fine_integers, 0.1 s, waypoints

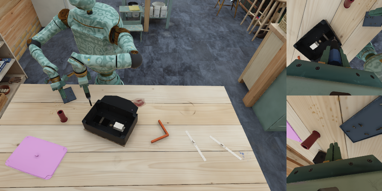R 473 -11 85, 21 46 -86, -81 -41 -42, 2. L 466 240 300, -1 0 -100, -67 -74 0, 27. Base. Camera 946 849 1083, -59 -28 -76, -48 88 4
47252,-1133,8489,-22718,12960,571,170,46596,24032,30013,29333,-11247,-155,2717,0,0,0

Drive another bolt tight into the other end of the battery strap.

48562,-296,9675,-21250,13852,1879,27,47464,21998,30701,28276,-13745,-157,42,-4,5,2
